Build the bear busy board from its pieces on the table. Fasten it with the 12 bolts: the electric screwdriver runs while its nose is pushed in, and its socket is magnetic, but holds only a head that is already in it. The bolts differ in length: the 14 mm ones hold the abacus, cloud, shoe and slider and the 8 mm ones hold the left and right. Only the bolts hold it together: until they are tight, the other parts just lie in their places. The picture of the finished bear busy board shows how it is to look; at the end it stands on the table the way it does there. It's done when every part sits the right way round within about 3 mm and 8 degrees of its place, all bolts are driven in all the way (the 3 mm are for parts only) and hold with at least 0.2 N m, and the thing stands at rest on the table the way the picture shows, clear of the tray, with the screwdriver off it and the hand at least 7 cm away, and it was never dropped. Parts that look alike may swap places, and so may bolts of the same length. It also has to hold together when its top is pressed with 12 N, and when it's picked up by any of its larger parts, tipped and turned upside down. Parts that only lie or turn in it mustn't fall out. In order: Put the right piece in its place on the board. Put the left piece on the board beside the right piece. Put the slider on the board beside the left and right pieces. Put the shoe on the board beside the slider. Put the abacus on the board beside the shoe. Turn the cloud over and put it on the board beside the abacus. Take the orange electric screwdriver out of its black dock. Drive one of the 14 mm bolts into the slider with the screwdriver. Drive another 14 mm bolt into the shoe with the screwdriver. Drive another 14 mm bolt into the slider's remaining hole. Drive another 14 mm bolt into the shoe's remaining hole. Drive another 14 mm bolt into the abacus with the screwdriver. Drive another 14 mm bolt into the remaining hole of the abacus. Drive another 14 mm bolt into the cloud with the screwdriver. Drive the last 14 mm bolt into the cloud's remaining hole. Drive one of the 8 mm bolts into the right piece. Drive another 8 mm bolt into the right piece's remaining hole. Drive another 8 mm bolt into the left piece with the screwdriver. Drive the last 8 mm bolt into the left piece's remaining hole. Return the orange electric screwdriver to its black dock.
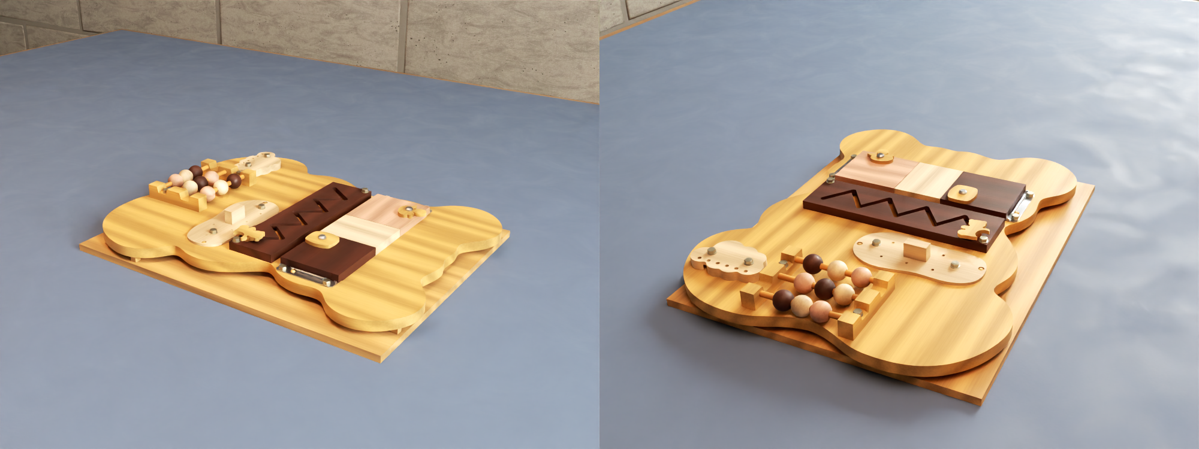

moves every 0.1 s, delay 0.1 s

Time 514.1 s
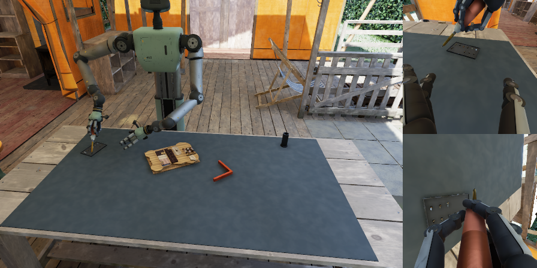C531 R323712611490582443490442419027t500486643i523496646m500531646r477500645e289615707 L377722614410542510511500599126t500576645i523398630m500426647r477398629e492669657

R496484484518462521500
R497484483517461519500
R496484484516462516500
R497484485515463514500
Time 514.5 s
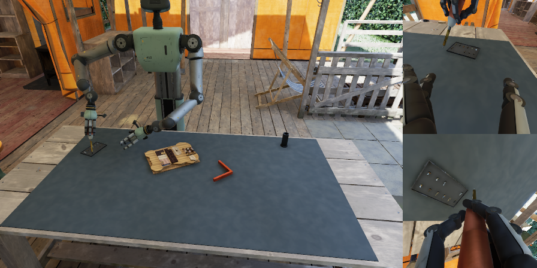C531 R320706604493592460553470421027t500486643i523496646m500531646r477500645e290619697 L377722614410542510511500599126t500576645i523398630m500426647r477398629e492669657

R498485485515461512500
R498486484516459511500
R499485483515458509500e511498453
R500485483514461506500e508485454
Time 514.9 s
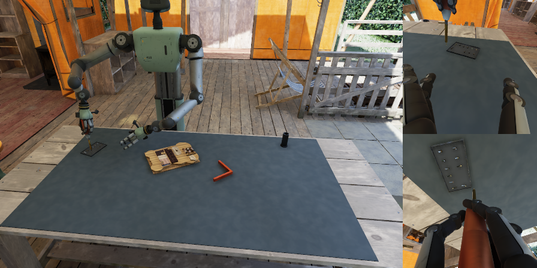C531 R318700597496598479593496464027t500486643i523496646m500531646r477500645e294621680 L377722614410542510511500599126t500576645i523398630m500426647r477398629e492669657

R500487487511470504500e507484463
R500491493507480502500e505488476
R501495498503490501500
hold
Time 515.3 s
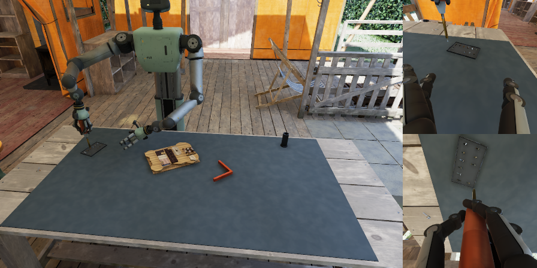C531 R318697593497599489600503497027t500486643i523496646m500531646r477500646e296616669 L377722614410542510511500599126t500576645i523398630m500426647r477398629e492670657

hold
hold
hold
hold
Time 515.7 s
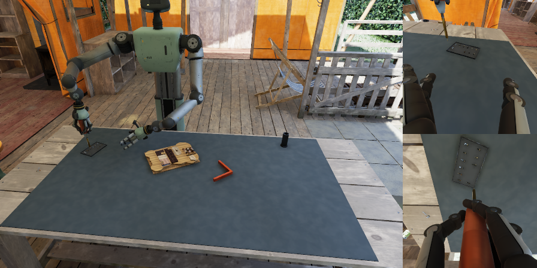C531 R318697593497599489600503497027t500486643i523496646m500531646r477500646e296616669 L377722614410542510511500599126t500576645i523398630m500426647r477398629e492670657

hold
hold
hold
hold
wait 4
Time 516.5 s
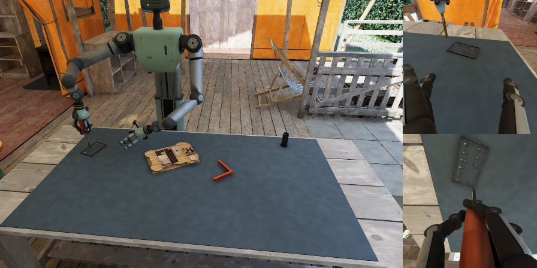C531 R318697593497599489600503497027t500486643i523496646m500531646r477500646e296616669 L377722614410542510511500599126t500576645i523398630m500426647r477398629e492670657

hold
hold
hold
hold
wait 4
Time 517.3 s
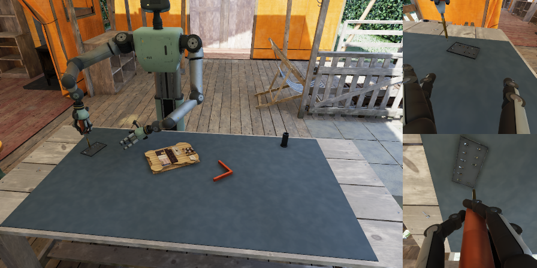C531 R318697593497599489600503497027t500486643i523496646m500531646r477500646e296616669 L377722614410542510511500599126t500576645i523398630m500426647r477398629e492670657

Ri500497498
hold
hold
Ri500498499
hold
Rr500498499
Rt500520490
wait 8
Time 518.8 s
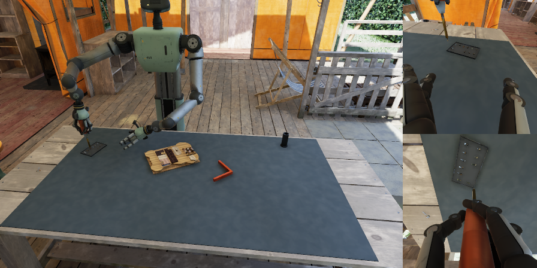C531 R318697593497599489600503497027t500486643i523496645m500531646r477500645e296616669 L377722614410542510511500599126t500576645i523398630m500426647r477398629e492670657

hold
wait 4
B500505500
B500512500
R503497501 B500521500
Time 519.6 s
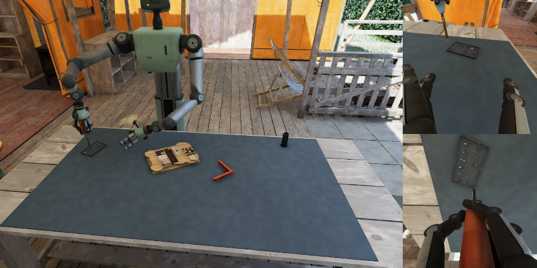C531 R319698593497599489600502497027t500486643i523496645m500531646r477500645e299616668 L377722614410542510511500599126t500576645i523398630m500426647r477398629e495670657

B500529501
B500537501
B500543501
B499549501
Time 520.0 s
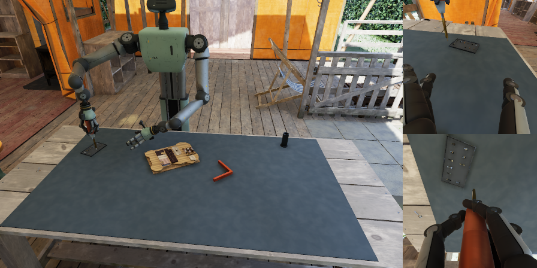C531 R333697591497599489600503497027t500486643i523496645m500531646r477500645e314616666 L392722612410542510511500599126t500576645i523398630m500426647r477398629e511670655

B499554501
B500559501
B500564501
B499566501
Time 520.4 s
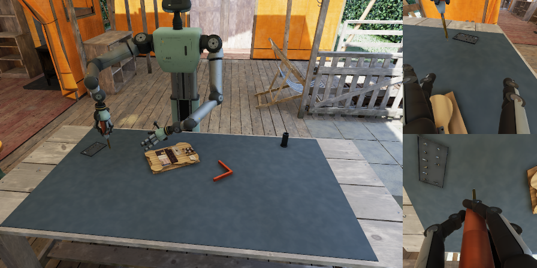C531 R358697589497599489600503497027t500486643i523496645m500531646r477500645e340616663 L417722609410542510511500599126t500576645i523398630m500426647r477398629e536670653

B499568501
B500569501
B500570501
B500569501
